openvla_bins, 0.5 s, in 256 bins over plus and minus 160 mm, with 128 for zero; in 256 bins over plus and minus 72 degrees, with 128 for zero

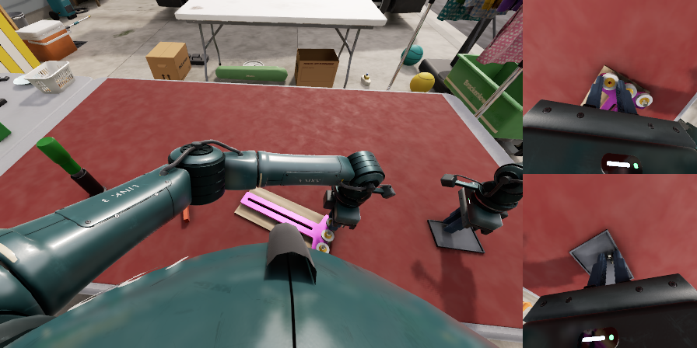R 511 138 581, 0 63 78, 42 -71 57, 15. L 192 124 572, 0 62 78, -18 77 -61, 24. Base. Camera 1322, 0 -63 -78

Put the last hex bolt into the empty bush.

128 129 131 128 128 128 34 128 128 128 128 128 128 56 128 128 128
